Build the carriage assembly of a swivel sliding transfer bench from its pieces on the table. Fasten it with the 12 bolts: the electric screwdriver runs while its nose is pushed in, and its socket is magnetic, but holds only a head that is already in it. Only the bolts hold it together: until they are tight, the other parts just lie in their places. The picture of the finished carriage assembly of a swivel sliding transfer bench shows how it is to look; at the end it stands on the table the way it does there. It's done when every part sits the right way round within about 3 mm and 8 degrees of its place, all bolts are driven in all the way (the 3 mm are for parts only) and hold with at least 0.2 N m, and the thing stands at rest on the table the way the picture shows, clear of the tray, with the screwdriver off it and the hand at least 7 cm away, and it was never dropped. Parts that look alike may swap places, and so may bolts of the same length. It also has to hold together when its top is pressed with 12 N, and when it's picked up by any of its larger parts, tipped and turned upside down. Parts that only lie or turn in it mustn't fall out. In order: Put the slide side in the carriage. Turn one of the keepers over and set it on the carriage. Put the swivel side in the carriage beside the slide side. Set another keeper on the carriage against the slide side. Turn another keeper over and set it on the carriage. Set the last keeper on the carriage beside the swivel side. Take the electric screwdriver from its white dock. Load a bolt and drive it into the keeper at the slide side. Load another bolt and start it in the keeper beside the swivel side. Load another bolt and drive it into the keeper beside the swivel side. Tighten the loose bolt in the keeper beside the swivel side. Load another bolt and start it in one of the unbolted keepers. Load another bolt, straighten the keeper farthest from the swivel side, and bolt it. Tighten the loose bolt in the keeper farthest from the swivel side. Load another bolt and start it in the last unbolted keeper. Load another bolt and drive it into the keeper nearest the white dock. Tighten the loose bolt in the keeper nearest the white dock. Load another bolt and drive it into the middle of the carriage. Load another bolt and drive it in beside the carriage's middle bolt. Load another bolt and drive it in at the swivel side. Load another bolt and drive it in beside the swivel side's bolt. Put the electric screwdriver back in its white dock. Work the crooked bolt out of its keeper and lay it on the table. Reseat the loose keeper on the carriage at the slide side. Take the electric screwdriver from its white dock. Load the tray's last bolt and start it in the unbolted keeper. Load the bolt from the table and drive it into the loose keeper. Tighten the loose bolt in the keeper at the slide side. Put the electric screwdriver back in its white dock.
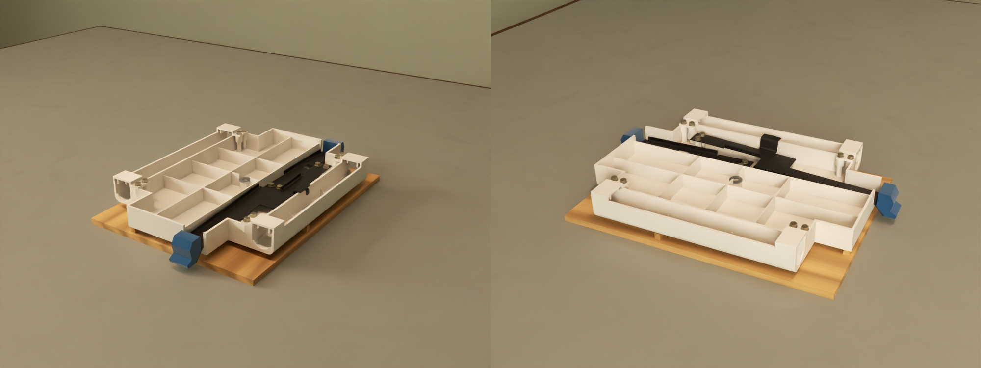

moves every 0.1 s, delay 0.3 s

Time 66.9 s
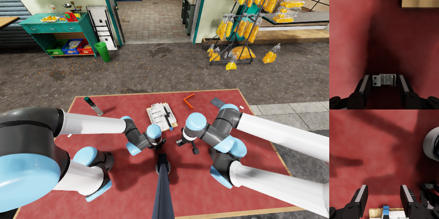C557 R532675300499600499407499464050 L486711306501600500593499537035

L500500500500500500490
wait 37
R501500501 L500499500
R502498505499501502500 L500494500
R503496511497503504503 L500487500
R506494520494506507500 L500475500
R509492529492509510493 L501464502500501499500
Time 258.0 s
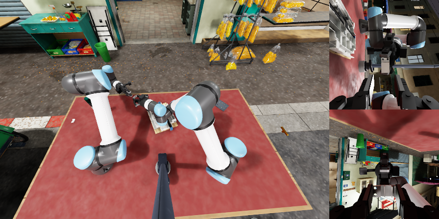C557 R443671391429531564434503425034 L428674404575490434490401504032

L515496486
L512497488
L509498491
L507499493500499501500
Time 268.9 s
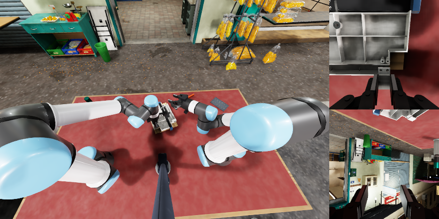C557 R513652373429531564434503425050 L481696343500600501537501407017

L500500500
hold
hold
hold
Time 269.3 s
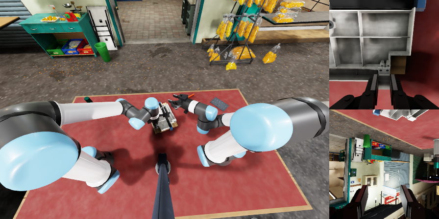C557 R513652373429531564434503425050 L482699343500600501537501407017

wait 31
L500501500
L500506499
L500509499
L500507499
L500504500
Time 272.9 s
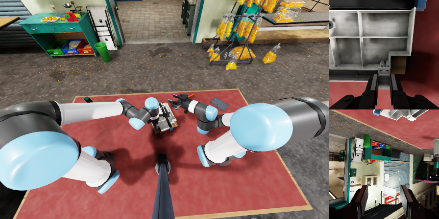C557 R513652373429531564434503425050 L481700343500600501537501407017

L500503500
hold
L500502500
L500502500
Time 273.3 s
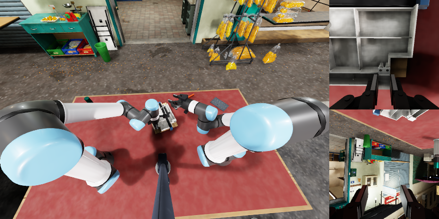C557 R513652373429531564434503425050 L481703343500600501537501407017

L500502500499500500500
L500503500
hold
hold
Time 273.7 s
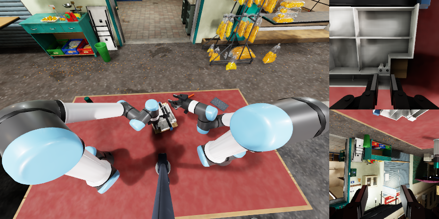C557 R513652373429531564434503425050 L482703343500600500537500407017

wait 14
L500502500
L500502500500500500514
L500501500500500500504
L500501500500500500504
hold
hold
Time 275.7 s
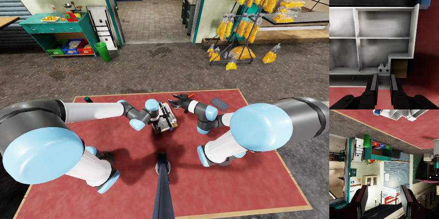C557 R513652373429531564434503425050 L482703343500600500537500407020

hold
hold
hold
hold
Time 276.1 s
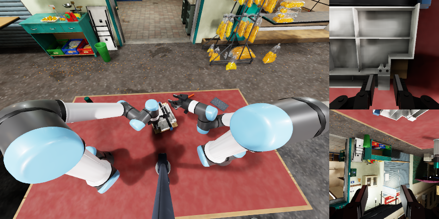C557 R513652373429531564434503425050 L482703343500600500537500407029

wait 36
L500497500
L499491499
L499482500
L498471501
L491466501500500500504
L477468502500501501500
L465473503499502501500
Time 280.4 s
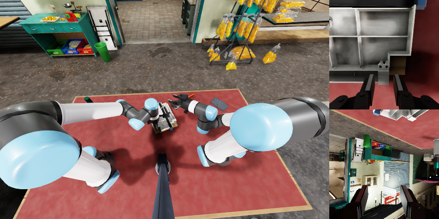C557 R513652373429531564434503425050 L481695343501600501537500407029

L458478504499502500500
L455481504499502500500
L451482503500502501500
L450483504500502502500
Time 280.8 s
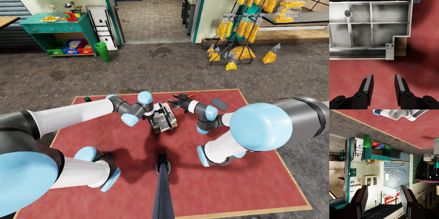C557 R513652373429531564434503425050 L470684344501600501535500406033

L452485505499502502500
L450485506499502501505
L451487505500502501500
L450489505500502501497
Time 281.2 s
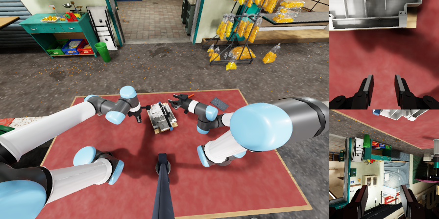C557 R513652373429531564434503425050 L449676346501600501532501405033

L450491506500502502500
L449492506500502502500
L449494504499502501500
L449496504499502501500
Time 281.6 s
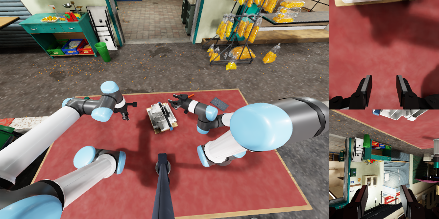C557 R513652373429531564434503425050 L425670349501600502529501404036

L450497505
L450499506500502501503
L449500505500502501500
L449500504499502501500
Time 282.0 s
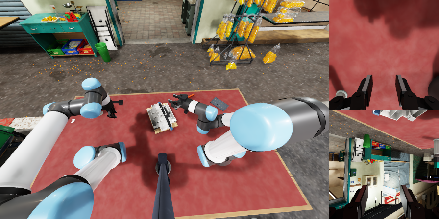C557 R513652373429531564434503425050 L406668351501600502526501404036

L449500504500502501500
L449501504500502501503
L448501504500502501500
L448501504500502501500
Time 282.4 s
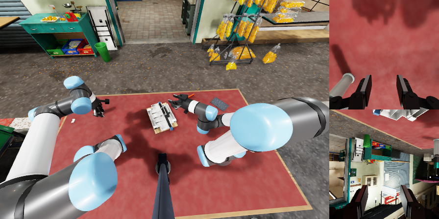C557 R513652373429531564434503425050 L384668353501600502523501403039

L449501504500502501500
L449501504499502501500
L449500505499502501500
L449500505500502501503
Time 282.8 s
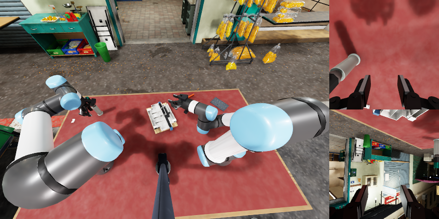C557 R513652373429531564434503425050 L361668355501600502521502402042

L450500505500502501500
L451500505500502501504
L451500504500502501500
L452504504500502501500
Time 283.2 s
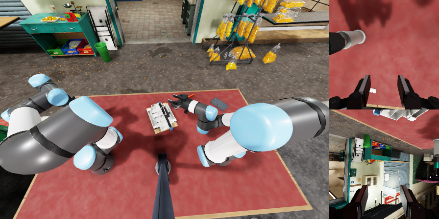C557 R513652373429531564434503425050 L339668357501600502517501402046

L454511505500502501500
L458522505500502501503
L466533503500502501500
L475540501500502501500
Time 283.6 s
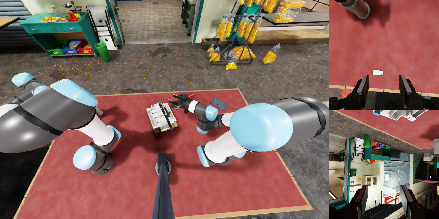C557 R513652373429531564434503425050 L318669359501600501514501401046

L482542501501502501500
L487541502
L493536501
L498530501
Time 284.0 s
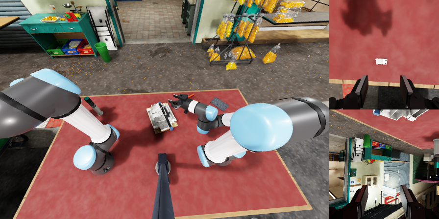C557 R513652373429531564434503425050 L303686361501600501511501401049

L500522501500500501500
L501515500
hold
hold
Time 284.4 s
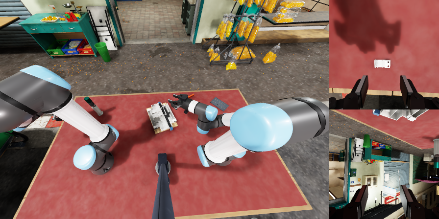C557 R513652373429531564434503425050 L301698361500600502510501401049

hold
hold
hold
hold
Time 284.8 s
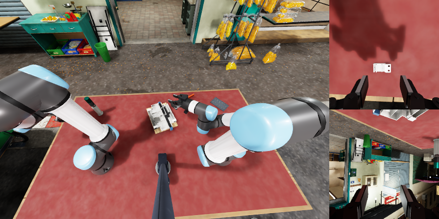C557 R513652373429531564434503425050 L301700361500600501510501401049

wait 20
L500501501
L500507501
L499513502500500500503
L499518502
L499520502499500500494
L499517501
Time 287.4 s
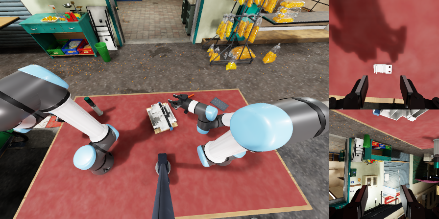C557 R513652373429531564434503425050 L301703362500600501510501401053

L500512500
L500508500
L500506500
L500504500
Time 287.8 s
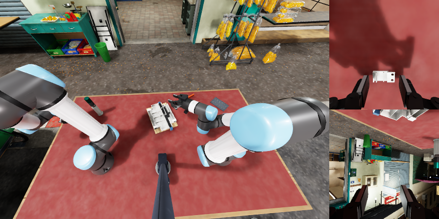C557 R513652373429531564434503425050 L301711362500600500510500401047

hold
hold
L500500500500500500495
hold
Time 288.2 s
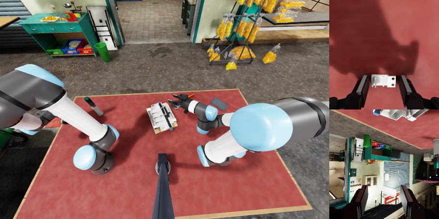C557 R513652373429531564434503425050 L301712362500600501510501401047

hold
hold
L500500500500500500460
L500500500501500500460
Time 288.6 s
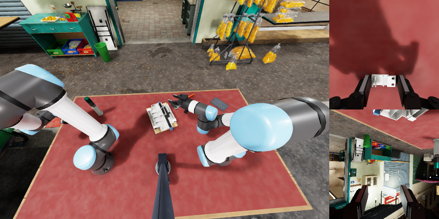C557 R513652373429531564434503425050 L301712362500600501510501401042

L500502501501500500490
L500501500500500500490
L500501500500500500490
hold
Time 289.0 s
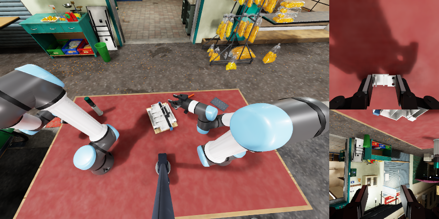C557 R513652373429531564434503425050 L301712362500600501510501401034

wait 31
R499500500501500500503 L500500500
R494499501501500500503 L500495500
R488499502502499500492 L500487501
R477499503504498501500 L501473501
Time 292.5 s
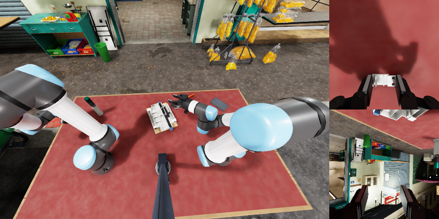C557 R513651373429530564434504425053 L301712362500600501511501401034

R466498504505498501492 L502463501
R458497505506498501500 L505460504500501498500
R455497506507498502496 L510460508499501495500
R455497507508497502500 L518462513498500492500
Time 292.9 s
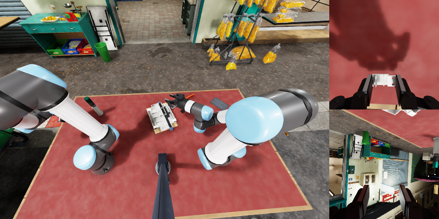C557 R501651374428526564435508424042 L301699363500600501510501401034

R453497507508497502496 L526463518497500489500
R453497506508497502500 L530466520497501487500
R452498506508497502497 L531465520497501487500
R455499506507497502500 L532466519497500487500
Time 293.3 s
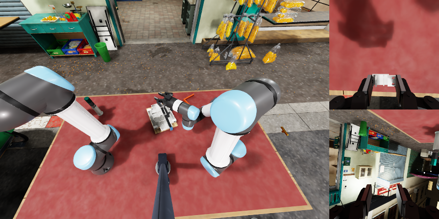C557 R483650377425519564438514423035 L309685368509600499510498400034

R459499507506498502500 L534466519496500486500
R466501511 L534466518495500486500
R473502515502499501500 L534465516495500487500
R482502513 L535466515495500487500
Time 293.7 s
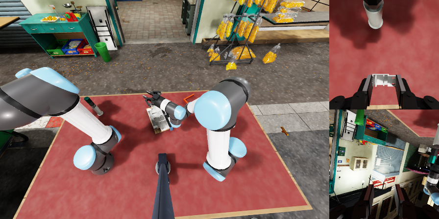C557 R463649380423511563440521423032 L323670376527596494508492401034

R489502509 L536466514494499487500
R494500505500500500500 L537467514492499487500
L538467514492500487500
L540470513491500486500
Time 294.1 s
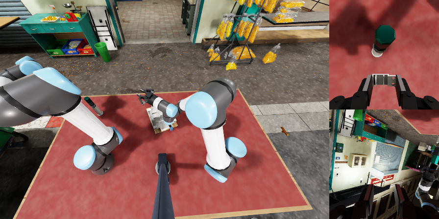C557 R454650386422509562441522423032 L338655383543589487506483402034

L541471511490499486500
L541474510489499487500
L543475510488499487500
L545478510487499487500
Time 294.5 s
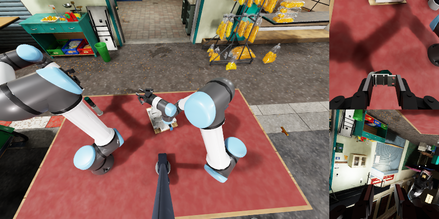C557 R454650386422510562441522423032 L355641388558578476502469405034

L547481510485499488500
L545487507485499489500
L545491505484499489500
L544495506484499490500
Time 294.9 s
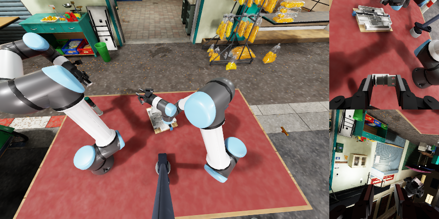C557 R454650386422510562441522423032 L375631392569562464497452412034

L543499507483499491500
L541503505483499492500
L540508504482499493500
L539512504482499494500
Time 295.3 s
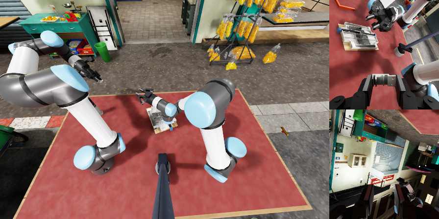C557 R454650386422510562441522423032 L394629394577542452490434426034

L538515504482500495500
L538519505482500496500
L537522506482500497500
L537524505482500497500
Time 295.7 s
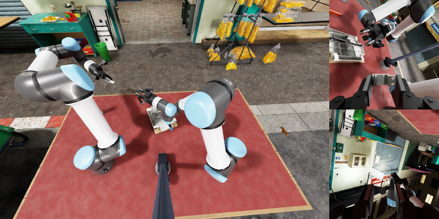C557 R454650386422510562441522423032 L412633396580522443484418446034

L535525505483501498500
L535526505483501499500
L532524505484501500500
L524518504488501500500
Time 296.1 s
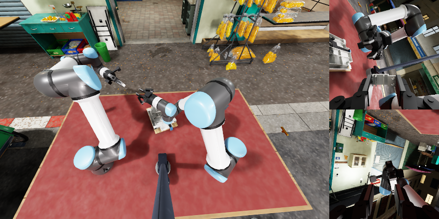C557 R454650386422510562441522423032 L428643398579503439480407469034

L514511502493500500500
L505505501497499500500
hold
L500500500
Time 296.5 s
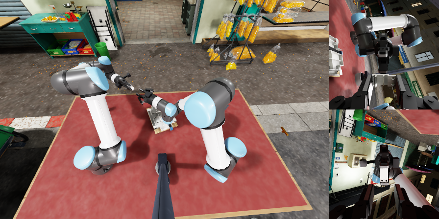C557 R454650386422510562441522423032 L438651399578491438479403487034

hold
hold
hold
hold
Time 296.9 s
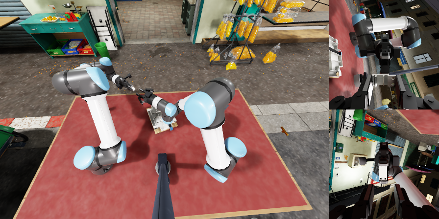C557 R454650386422509562441522423032 L439652399579491439480403488034

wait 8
R498501502
R495501506
R491503510500499500503
R486505514501499500500
R485505515501499500494
R487504512
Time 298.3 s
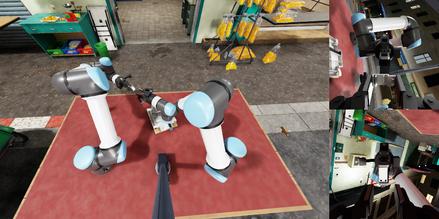C557 R451651390422509562441522422035 L439652399579491439480403488034

R490503509
R492501507
R494500505
R495501504
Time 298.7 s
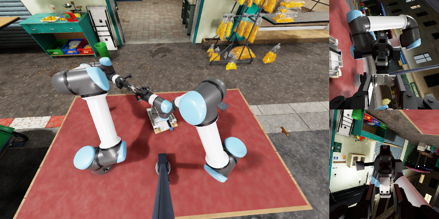C557 R446652394421509561442522422029 L439652399579491439480403488034

R497500503
hold
hold
R500500500500500501495
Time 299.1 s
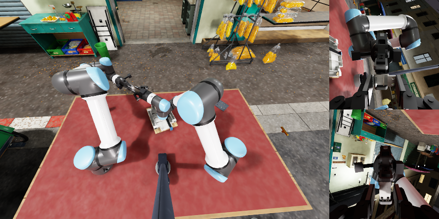C557 R444652396421509561442522422029 L439652399579491439480403488034

hold
hold
R500500500500500500476
hold
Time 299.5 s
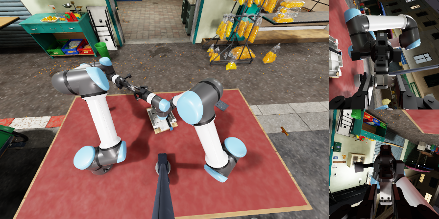C557 R444652396421508561442522422024 L439652399579491439480403488034

R501500501
hold
hold
hold
